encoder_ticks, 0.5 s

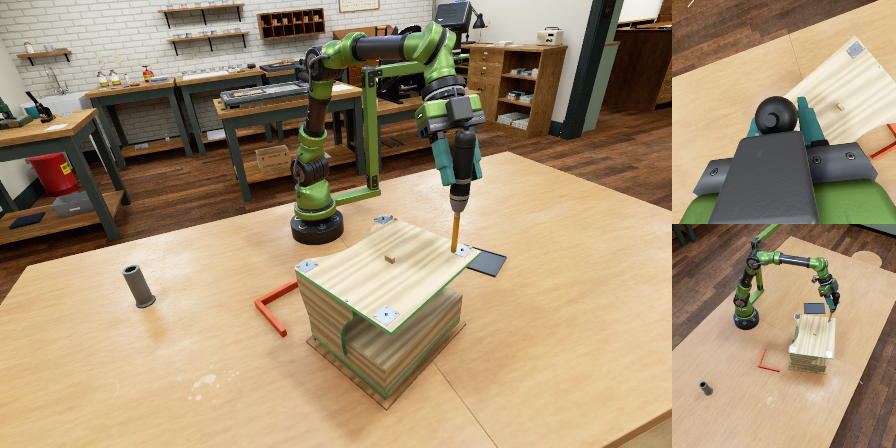R joints -23 17 -7 72 -33 73 8, 518 122 1112, 53 -6 -85, -13 -99 -1, 36. Camera 957 -238 1350, -83 26 -50, 35 93 -9
1781,2240,1974,2872,1678,2874,2142,36

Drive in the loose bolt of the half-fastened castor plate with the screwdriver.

1781,2241,1974,2883,1680,2859,2152,26
